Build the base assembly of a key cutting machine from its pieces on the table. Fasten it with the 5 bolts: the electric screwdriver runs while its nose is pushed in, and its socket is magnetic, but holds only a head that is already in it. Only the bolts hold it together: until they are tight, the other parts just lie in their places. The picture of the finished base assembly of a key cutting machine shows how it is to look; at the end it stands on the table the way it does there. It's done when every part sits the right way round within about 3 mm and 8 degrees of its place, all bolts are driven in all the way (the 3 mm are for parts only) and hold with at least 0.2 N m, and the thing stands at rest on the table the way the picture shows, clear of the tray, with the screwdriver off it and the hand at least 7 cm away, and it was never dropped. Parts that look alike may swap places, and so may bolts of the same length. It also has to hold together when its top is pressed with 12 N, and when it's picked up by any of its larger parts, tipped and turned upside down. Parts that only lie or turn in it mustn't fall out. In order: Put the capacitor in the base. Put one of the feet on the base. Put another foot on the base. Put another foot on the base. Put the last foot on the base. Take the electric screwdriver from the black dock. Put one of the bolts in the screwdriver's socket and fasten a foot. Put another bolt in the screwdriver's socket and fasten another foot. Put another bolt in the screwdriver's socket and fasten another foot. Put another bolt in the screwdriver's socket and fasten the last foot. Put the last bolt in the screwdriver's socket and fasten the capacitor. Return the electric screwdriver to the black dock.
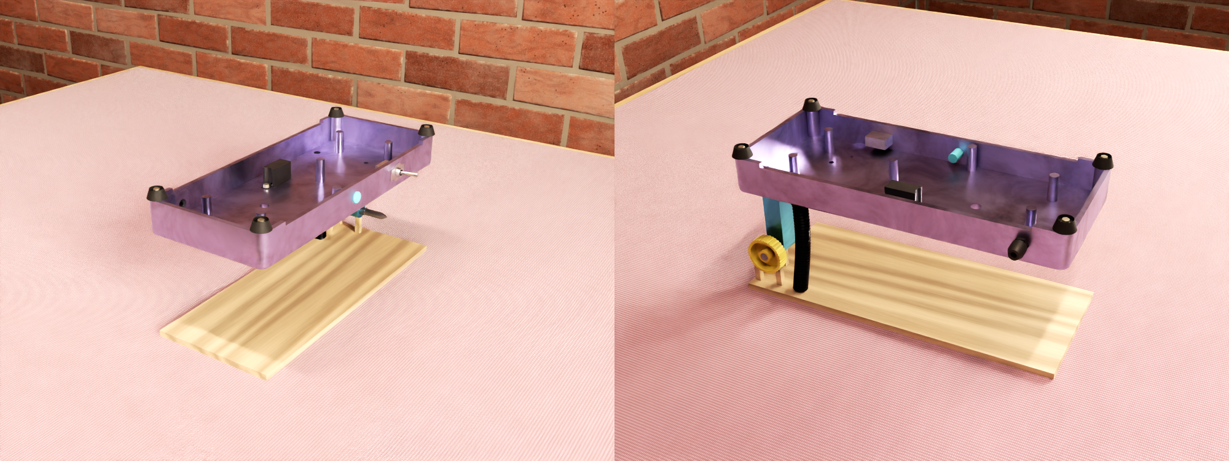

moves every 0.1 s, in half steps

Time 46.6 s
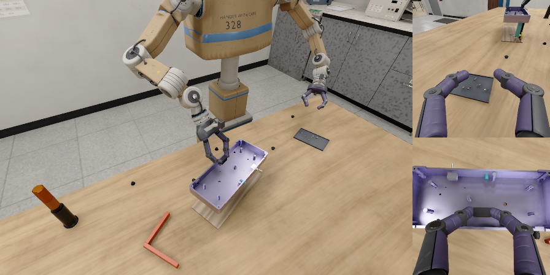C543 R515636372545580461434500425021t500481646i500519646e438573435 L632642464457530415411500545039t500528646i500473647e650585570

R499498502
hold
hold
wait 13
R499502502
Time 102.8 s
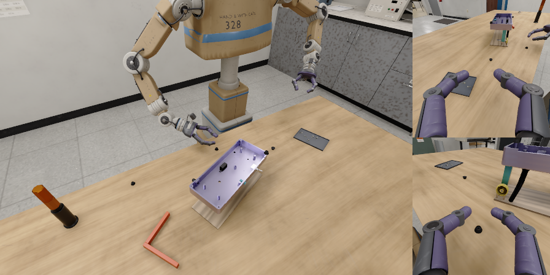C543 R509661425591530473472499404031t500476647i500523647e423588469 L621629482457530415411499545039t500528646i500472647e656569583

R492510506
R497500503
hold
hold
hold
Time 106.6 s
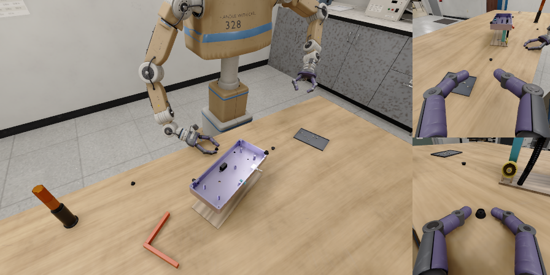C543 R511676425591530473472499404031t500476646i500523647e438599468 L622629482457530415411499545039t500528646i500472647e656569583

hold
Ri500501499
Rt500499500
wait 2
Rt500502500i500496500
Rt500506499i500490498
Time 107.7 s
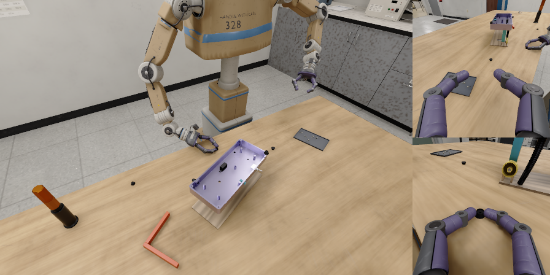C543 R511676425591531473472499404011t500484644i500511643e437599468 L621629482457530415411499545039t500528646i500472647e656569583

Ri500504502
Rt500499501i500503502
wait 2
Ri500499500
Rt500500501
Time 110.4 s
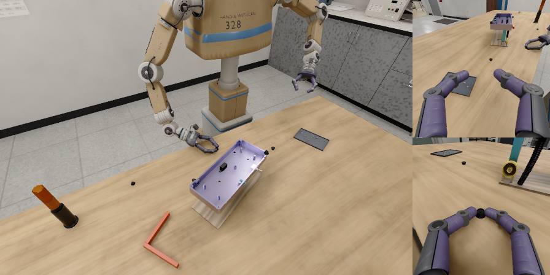C543 R511676425591531473472499404011t500485645i500513646e437599468 L621629482457530415411499545039t500528646i500472647e656569583

R497496501
R497492501t500501500i500499500
R498486499
R497476497
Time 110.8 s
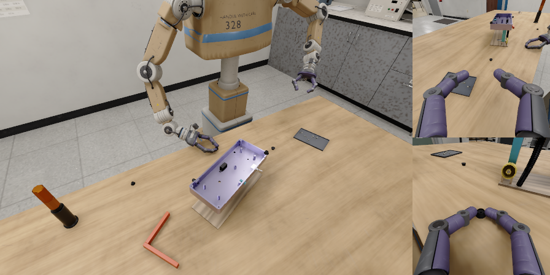C543 R511674425591531473472499404011t500485646i500513646e436598469 L621629482457530415411499545039t500528646i500472647e656569583

R490464491500506500500i500499500
R479454481499512502500
R466448468501520503500
R456444454501528503500
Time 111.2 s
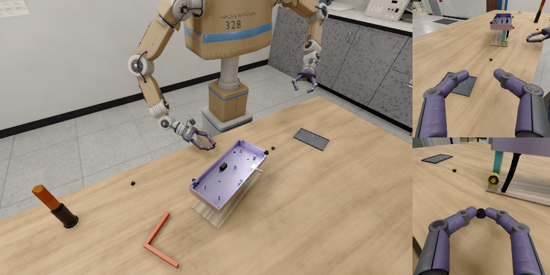C543 R506665419587533464462499408012t500485646i500513646e427592471 L621629482457530415411499545039t500528646i500472647e656569583

R448442445501534503500
R443440442501536503500
R445440436499538502500
R453442430499540502500e475476511
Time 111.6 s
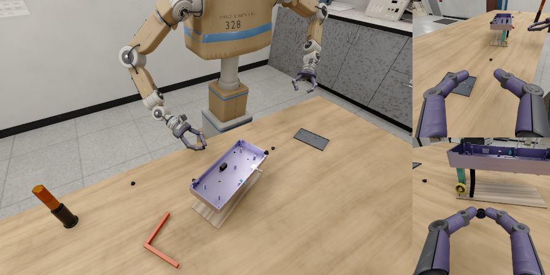C543 R495654405574536443440499420012t500485646i500513646e418585476 L621629482457530415411499545039t500528646i500472647e656569583

R464448423500540500500
R478454419500538500500
R490458413498536499500
R497458406498538499500
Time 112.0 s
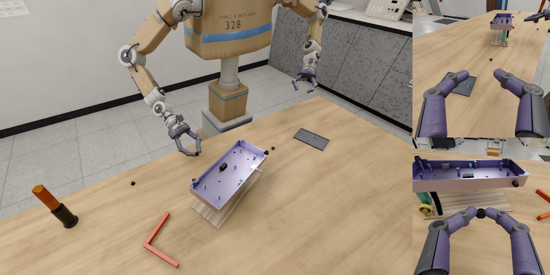C543 R490645386557536426421499439012t500485646i500513646e418585475 L621629482457530415411499545039t500528646i500472647e656569583

R498458403498538499500
R498458401496540499500e543532470
R497460406496538501500
R498462409496538499500
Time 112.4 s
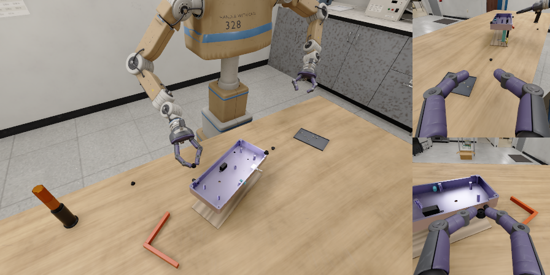C543 R488637364535533412407498462012t500485646i500513646e426591469 L621629482457530415411499545039t500528646i500472647e656569583

R497468417496534499500
R498476422496530499500
R499488439496524499500
R500504460498516499500
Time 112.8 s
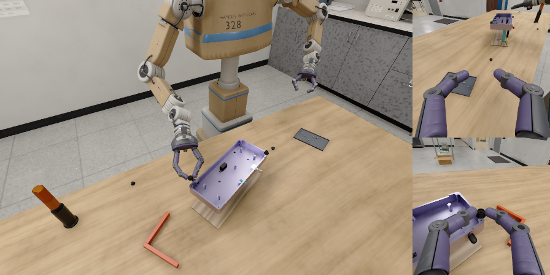C543 R487633349518531407402499481011t500485646i500513646e439597463 L622629482457530415411499545039t500528646i500472647e656569583

R500514481499510502500
R499514496
R499510502
R499504502
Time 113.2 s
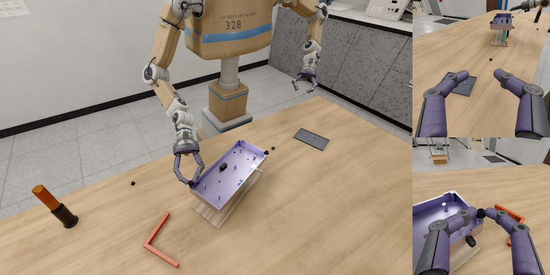C543 R487636347515531406401498484011t500485646i500513646e444599461 L621629482457530415411499545039t500528646i500472647e656568583

hold
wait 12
R497498501
R497502501
R499508502
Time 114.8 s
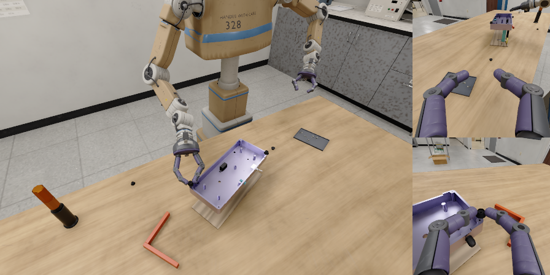C543 R487637347515531406401498484011t500485646i500513646e444599461 L621629482457530415411499545039t500528646i500472647e656569583

R502512501
R500514500
R498510499
R497508501
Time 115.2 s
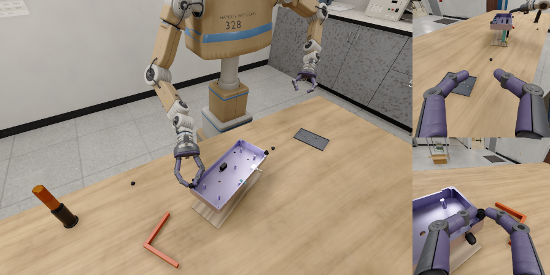C543 R487640347515531406401498484011t500485646i500513646e446600461 L622629482457530415411499545039t500528646i500472647e656569583

R499504502
R499502502
hold
hold
hold
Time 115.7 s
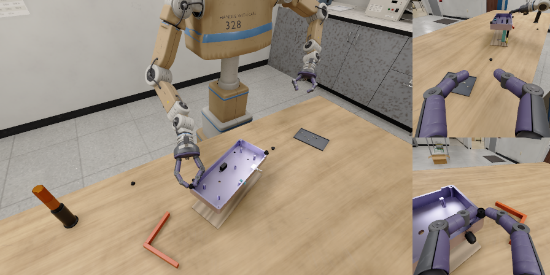C543 R487640347515531406401498484012t500485646i500513646e446600461 L621629482457530415411499545039t500528646i500472647e656569583

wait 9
R499496502
hold
R499496504i500499500
R498496506
hold
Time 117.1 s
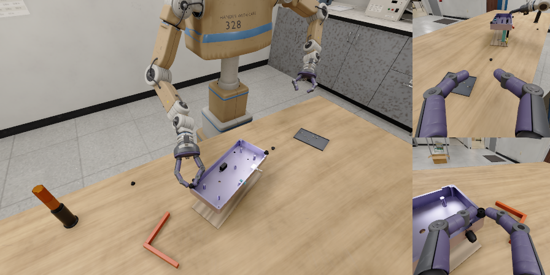C543 R487640348515531406401498484012t500485646i500514646e446600461 L621629482457530415411499545039t500528646i500472647e656569583

R499498502
hold
R499500502
R499500502
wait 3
